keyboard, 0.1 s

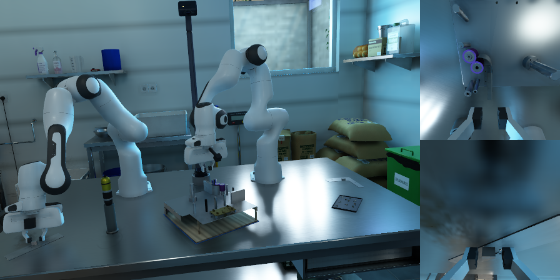R -691 553 1059, 5 96 -28, 98 0 20, 32. L -37 394 1309, -1 100 -1, -86 -2 -51, 20. Camera 572, -1 20 98, 100 6 0

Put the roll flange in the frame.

R> f1 x32
